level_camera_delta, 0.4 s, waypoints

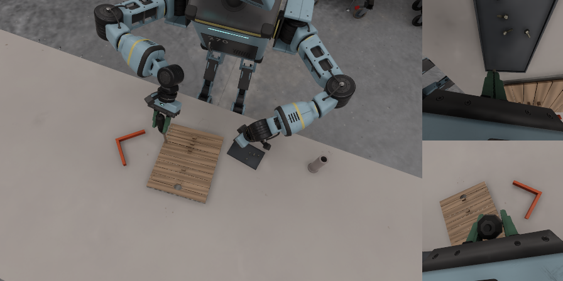R -157 860 465, -25 84 -49, -89 0 45, 35. L 167 1014 494, -26 93 27, -71 0 -70, 2. Base. Camera 1811, 4 90 43, 100 -5 0

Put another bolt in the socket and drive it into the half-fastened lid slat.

R500499500500500500465 L500498500500500500498 B500500500
